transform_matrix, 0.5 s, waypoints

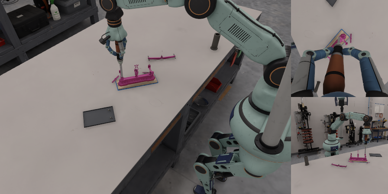R 609 175 227, -2 -2 -100, 90 -44 0, 22, tips 0 -25 145, 15 7 144, -14 7 144. Base. Camera -13 787 836, 42 -55 -73, -80 -60 -1
matrix: 0.443 0.897 -0.015 0.609 0.896 -0.443 -0.022 0.175 -0.027 -0.004 -1.000 0.227; gripper: 0.022; thumb: 0.000 -0.025 0.145; index: 0.015 0.007 0.144; middle: -0.014 0.007 0.144
base: 0.000 0.000 0.000

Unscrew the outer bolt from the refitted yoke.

matrix: -0.442 0.897 0.007 0.609 0.897 0.442 -0.024 0.179 -0.025 -0.004 -1.000 0.228; gripper: 0.007; thumb: -0.001 0.005 0.128; index: -0.003 -0.009 0.130; middle: 0.010 -0.017 0.121
